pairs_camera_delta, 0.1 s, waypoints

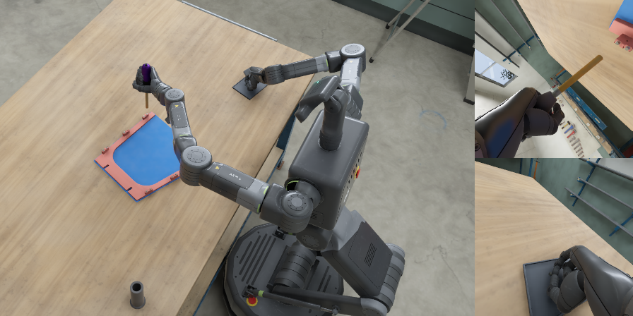R 42 -299 2259, -36 56 75, -17 -83 54, 0, tips 19 41 103, 20 54 105, 6 45 62, -10 43 56, -22 42 51. L -387 -283 1935, -98 -16 8, -17 68 -71, 0, tips 36 -63 103, 20 -35 71, 5 -34 71, -9 -30 67, -22 -29 65. Base. Camera 1631, 12 -58 -80

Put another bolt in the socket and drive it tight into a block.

R: position x=+1 y=-4 z=-4 rotation rx=-0.4 ry=+0.7 rz=+0.0 thumb thumb_x=+1 thumb_y=+13 thumb_z=-7 index index_x=+1 index_y=-11 index_z=-6 middle middle_x=+0 middle_y=+0 middle_z=+0 ring ring_x=+0 ring_y=+0 ring_z=+0 little little_x=+1 little_y=-1 little_z=+0 | L: position x=+0 y=+0 z=+0 rotation rx=-0.1 ry=+0.3 rz=-0.2 thumb thumb_x=-1 thumb_y=-2 thumb_z=+0 index index_x=+1 index_y=-8 index_z=-15 middle middle_x=+0 middle_y=-9 middle_z=-13 ring ring_x=-1 ring_y=-11 ring_z=-15 little little_x=+0 little_y=-11 little_z=-17 | base forward=+0 left=+0 turn_left=+0.0
